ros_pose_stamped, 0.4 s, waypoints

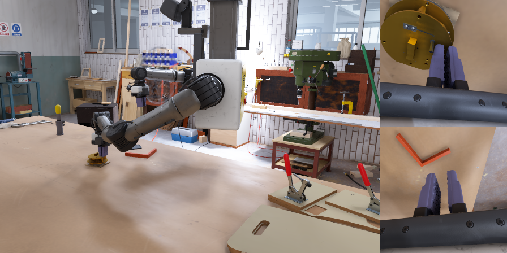R 489 -330 264, -8 3 -100, -34 -94 0, 14. L 580 -25 61, 0 0 -100, -100 1 0, 5. Base. Camera -160 1422 557, 20 -95 -22, -98 -21 1
right_pose: {position: {x: 0.4894, y: -0.3299, z: 0.2638}, orientation: {x: -0.984, y: 0.173, z: 0.042, w: 0.007}}
right_gripper: {position: 0.0140}
left_pose: {position: {x: 0.5796, y: -0.0252, z: 0.0609}, orientation: {x: -0.705, y: 0.709, z: 0.000, w: 0.000}}
left_gripper: {position: 0.0047}
base: {forward: 0.0000, left: 0.0000, turn_left: 0.000}

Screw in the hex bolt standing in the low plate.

left_pose: {position: {x: 0.5751, y: -0.0243, z: 0.0609}, orientation: {x: -0.596, y: 0.803, z: 0.001, w: 0.002}}
left_gripper: {position: 0.0040}
base: {forward: 0.0000, left: 0.0001, turn_left: 0.000}
